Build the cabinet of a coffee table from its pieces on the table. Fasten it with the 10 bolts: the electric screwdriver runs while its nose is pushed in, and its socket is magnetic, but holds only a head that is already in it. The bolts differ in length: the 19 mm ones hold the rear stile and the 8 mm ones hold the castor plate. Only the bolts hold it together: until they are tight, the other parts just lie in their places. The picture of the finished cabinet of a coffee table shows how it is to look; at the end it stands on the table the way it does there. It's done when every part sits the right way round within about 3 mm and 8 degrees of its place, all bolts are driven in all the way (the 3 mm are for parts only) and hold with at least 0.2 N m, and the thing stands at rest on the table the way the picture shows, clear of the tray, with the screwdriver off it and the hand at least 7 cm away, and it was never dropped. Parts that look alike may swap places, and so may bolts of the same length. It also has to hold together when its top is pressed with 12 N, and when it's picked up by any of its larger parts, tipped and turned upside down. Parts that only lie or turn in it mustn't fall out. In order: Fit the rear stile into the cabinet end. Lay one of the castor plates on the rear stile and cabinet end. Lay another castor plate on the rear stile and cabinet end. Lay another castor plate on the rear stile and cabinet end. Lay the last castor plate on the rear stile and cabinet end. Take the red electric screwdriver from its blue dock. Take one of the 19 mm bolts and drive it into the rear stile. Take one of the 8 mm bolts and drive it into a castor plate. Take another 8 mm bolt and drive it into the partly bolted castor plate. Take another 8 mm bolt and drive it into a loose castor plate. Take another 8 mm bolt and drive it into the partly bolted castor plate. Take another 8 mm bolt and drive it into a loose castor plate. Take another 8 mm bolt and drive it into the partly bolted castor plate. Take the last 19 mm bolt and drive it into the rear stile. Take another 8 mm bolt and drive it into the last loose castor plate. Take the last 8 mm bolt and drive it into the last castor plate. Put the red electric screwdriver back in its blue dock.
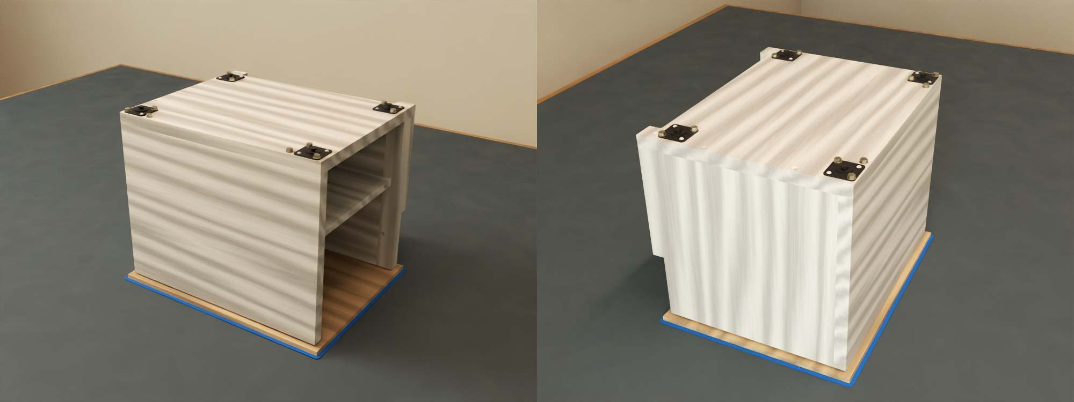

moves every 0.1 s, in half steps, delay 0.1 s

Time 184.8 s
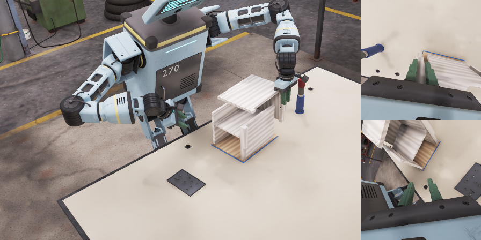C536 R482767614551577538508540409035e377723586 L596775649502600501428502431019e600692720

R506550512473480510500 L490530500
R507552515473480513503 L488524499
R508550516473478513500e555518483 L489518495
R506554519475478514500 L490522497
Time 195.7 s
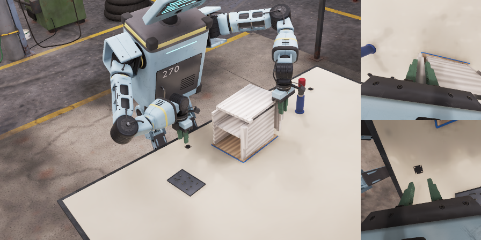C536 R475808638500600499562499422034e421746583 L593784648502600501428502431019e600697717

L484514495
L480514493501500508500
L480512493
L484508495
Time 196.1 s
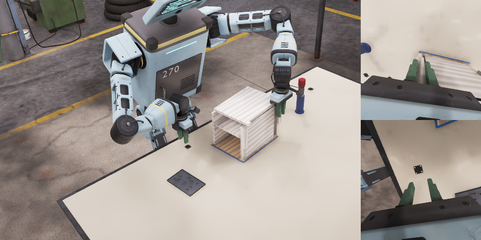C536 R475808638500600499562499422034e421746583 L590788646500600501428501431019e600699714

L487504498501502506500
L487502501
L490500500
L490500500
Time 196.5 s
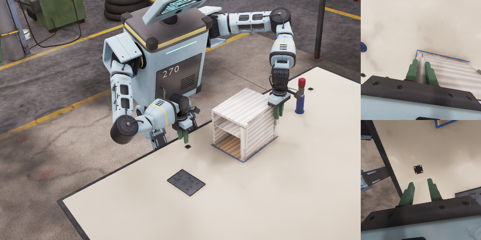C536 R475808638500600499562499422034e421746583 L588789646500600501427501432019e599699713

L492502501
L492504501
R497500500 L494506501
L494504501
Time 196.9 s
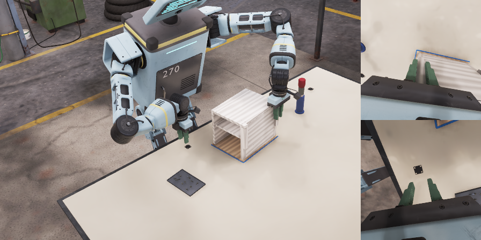C536 R475808638500600499562499422034e421746583 L587790646499600501427500432019e599700713

L496502502500498503500
L498502503
hold
L497504500
L496504499500500503500
L494504498
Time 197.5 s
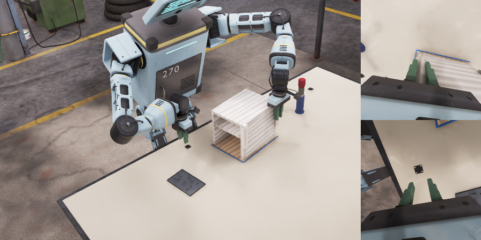C536 R475808638500600499562499422034e421746583 L587790646499600501427500432019e599700713

L494504498500502503500
hold
L496504499500500503500
L497504500500500503509
hold
L497502500500500503517
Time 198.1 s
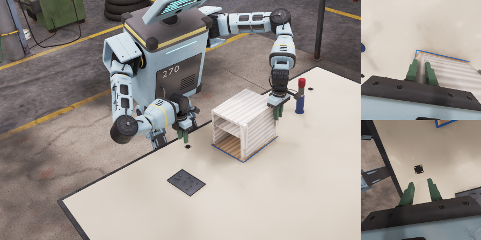C536 R475808638500600499562499422034e421746583 L587790646499600502427500432019e599700712

hold
hold
hold
hold
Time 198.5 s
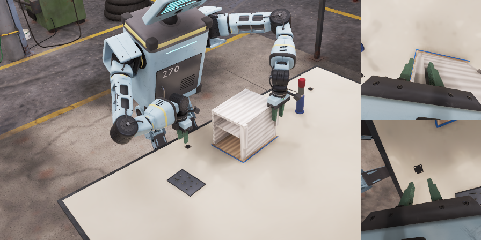C536 R475808638501600499562499422034e421746583 L587791646498600501427499432036e599700713

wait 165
L501498498
L506492495
L511486488
L515478483
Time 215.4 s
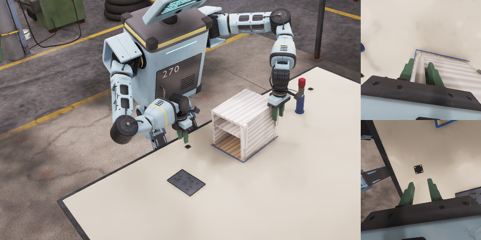C536 R475808638500600499562499422034e421746583 L588789645498600501427499432036e599700712

L515468483
L513452485
L512438487
L515428486
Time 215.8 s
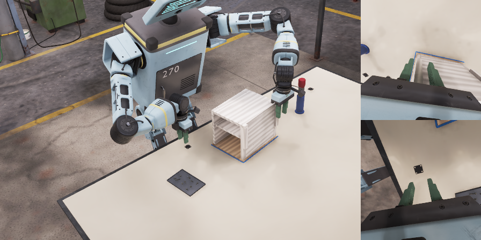C536 R475808638500600499562499422034e421746583 L591782642498600501427499432036e599698712

L516426492
L514428515500506500500
L511440543500514500500
L510466569500520500500
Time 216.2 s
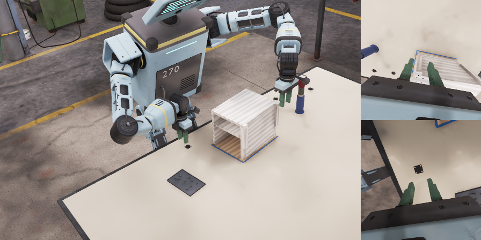C536 R475808637501600499562499422034e421746583 L594766641498600501426499433036e599692715

L509496586500524500500e509500583
L511520590500524500500
L511532587500524500500
L509542586502524501500
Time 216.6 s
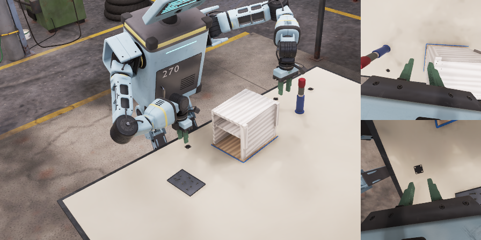C536 R475807638501600499562499422034e421746583 L596764659498600501415499447036e600691733

L508544587502524501503
L508544587500524500500
L508542587500524500500
L509542586500524500496
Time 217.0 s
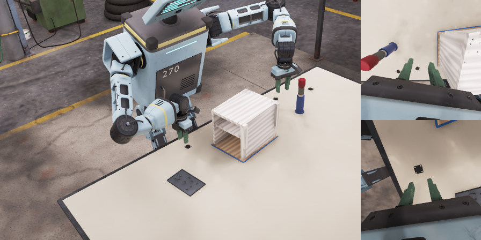C536 R475808638501600499562499422034e421746583 L598774681498600501406498466039e598701757

L509544586501522498500
L508544587501522498500
L508544587500524500500
L508546585500524500500
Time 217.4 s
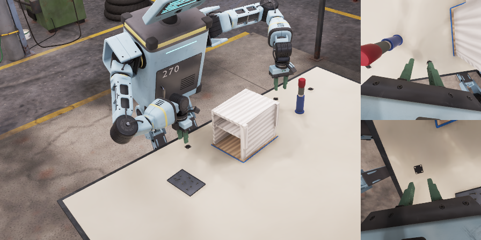C536 R475808638501600499562499422034e421746583 L599784700498600501401499483035e590709775

L509550583500522500500
L508552580500522500500
L508552580500522500503
L508552580501522498500e465494541
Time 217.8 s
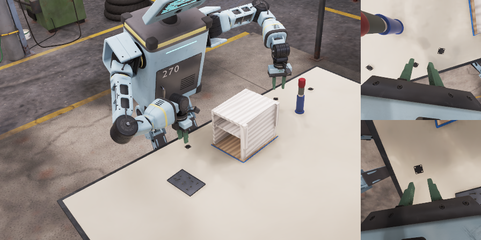C536 R475808638501600499562499422034e421746583 L601794716498600501400498499035e583712785

Re501498498 L508552577501520498496
L507548572500518500500e473492527
L506548564500516500500
L506538539498510499500
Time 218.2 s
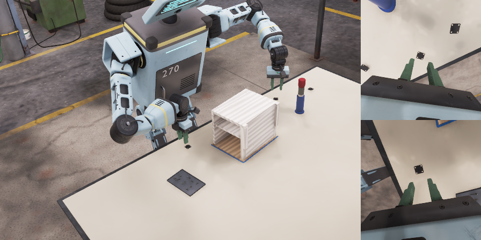C536 R475808638500600499562499422034e421745583 L602806735499600501401499516034e574711794

L502544521500504500500e516490485
Re501506498 L501536506
L500526500e517496483
Re501504498 L500512500
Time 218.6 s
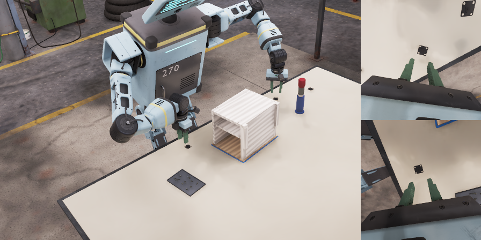C536 R475808638500600500562499422034e421746583 L603815740499600501402499519034e578710791

Le504494495
L499502502
hold
hold
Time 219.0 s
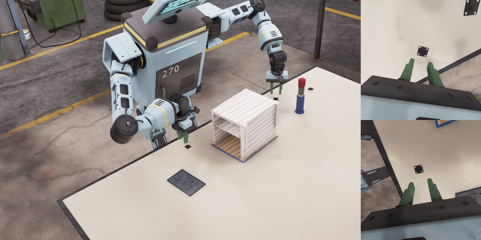C536 R475807638501600499562499422034e421746583 L603816740499600501402499519034e578710790

hold
L500500500500502500500
hold
hold
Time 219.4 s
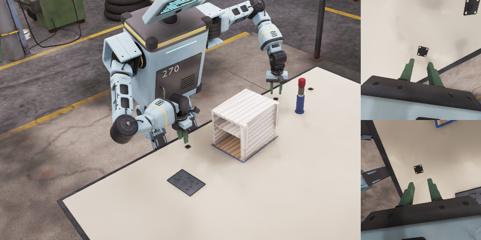C536 R475808638500600499562499422034e421746583 L603816740499600501402499520034e578710790

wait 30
L500500497
L497504490
L496508482500502500500
L495512476500504500500
L496512475500504500500
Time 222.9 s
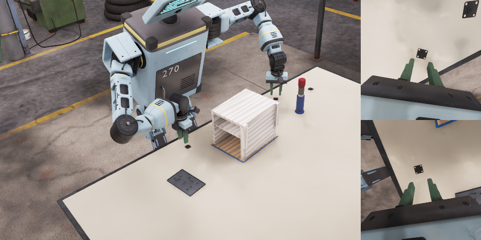C536 R475808638500600499562499422034e421746583 L602817738499600501402499521034e580710788

L497510480
L498510489500502500500
L500508497
L500508500
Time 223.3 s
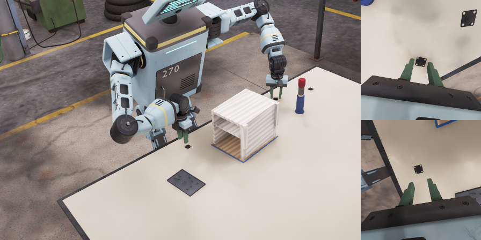C536 R475808638500600499562499422034e421746583 L602820733499600501403499523034e584711784

L500506500
L500506500
hold
L500502500
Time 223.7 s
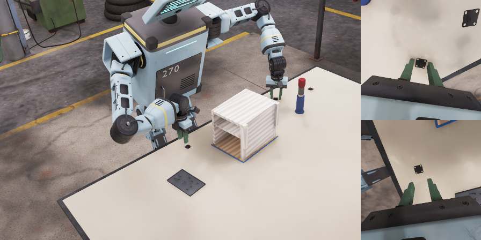C536 R475808638501600499562499422034e421746583 L602821733499600501403499523034e584711783

hold
hold
hold
L500502500500500500500
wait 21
L500502500500500500493
hold
hold
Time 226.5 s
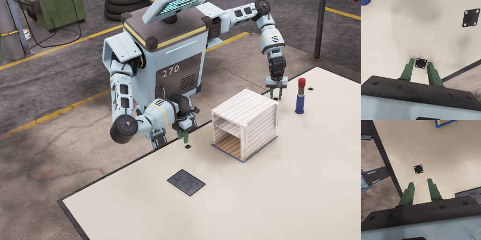C536 R475808638501600499562499422034e421746583 L602821733500600501403500523027e584711783

hold
L499502502500500500495
hold
hold
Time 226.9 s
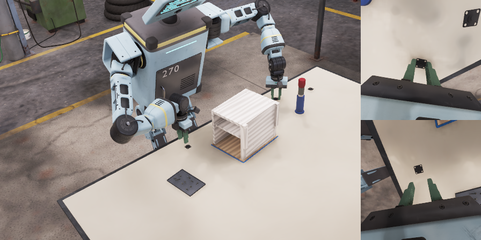C536 R475808638501600499562499422034e421746583 L602821733500600501403500523025e584711783

hold
L500502500502500501495
hold
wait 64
L499498502
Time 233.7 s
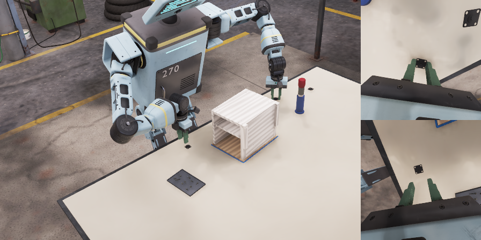C536 R475808638501600499562499422034e421746583 L602821733500600501403500523025e584711783

L499488502
L498474499
L499460494
L497450488500496500500
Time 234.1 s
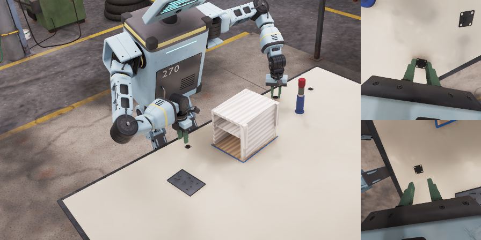C536 R475808638500600499562499422034e421746583 L601815733500600501403500523025e582710787

L486444472500492500500
L477442456500490500500
L472438440500486500500
L468438428499482502500
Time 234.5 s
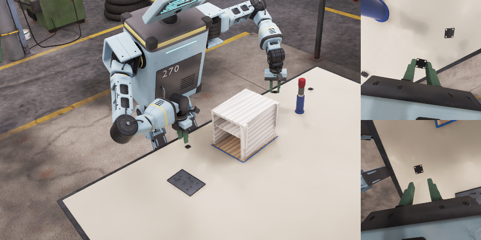C536 R475808638500600499562499422034e421746583 L597802724500600501401500515025e581709788

L471438424500482503500
L475438422502484501500
L483440418500484500500
L487440416500482500500
